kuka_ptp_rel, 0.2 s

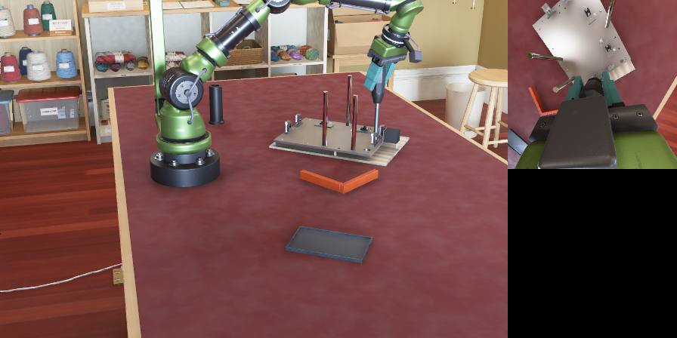R joints -11 46 -30 58 -103 -118 87, 502 43 185, -18 33 -92, 88 47 -1, 37. Camera -162 -1522 617, 20 91 -37, 98 -22 -1

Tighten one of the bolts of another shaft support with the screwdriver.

GRIP(20.4)
